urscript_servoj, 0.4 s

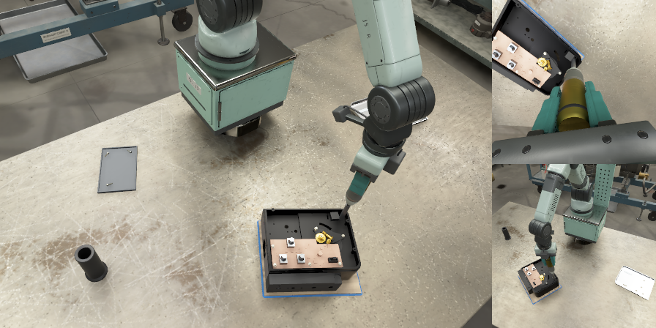R joints -4 33 -6 105 12 43 -29, 479 -16 233, 2 8 -100, -34 94 7, 33. Camera 662 -488 829, -46 40 -80, 57 82 8
servoj([-0.0718, 0.5719, -0.1067, 1.8253, 0.2091, 0.7463, -0.5134])
rq_move(165)

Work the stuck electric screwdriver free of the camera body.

servoj([-0.0003, 0.5636, -0.0660, 1.8515, 0.2569, 0.7262, -0.5961])
rq_move(253)
